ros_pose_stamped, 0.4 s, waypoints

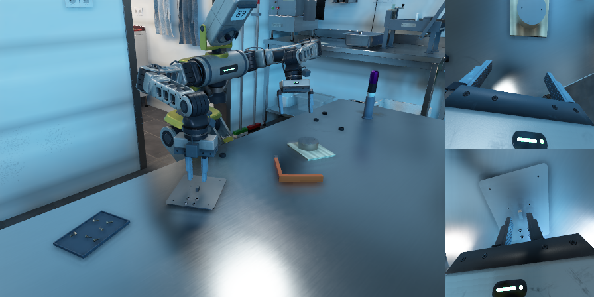R 466 -561 52, 0 0 -100, 88 48 0, 30. L 435 29 95, 31 -27 -91, -65 -76 0, 110. Base. Camera 1098 -1178 521, -60 69 -40, 76 66 0
right_pose: {position: {x: 0.4656, y: -0.5613, z: 0.0517}, orientation: {x: -0.510, y: -0.860, z: 0.001, w: 0.000}}
right_gripper: {position: 0.0299}
left_pose: {position: {x: 0.4350, y: 0.0286, z: 0.0955}, orientation: {x: 0.917, y: -0.339, z: 0.195, w: 0.074}}
left_gripper: {position: 0.1100}
base: {forward: 0.0000, left: 0.0000, turn_left: 0.000}

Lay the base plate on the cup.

right_pose: {position: {x: 0.4668, y: -0.5631, z: 0.0206}, orientation: {x: -0.514, y: -0.858, z: 0.001, w: 0.000}}
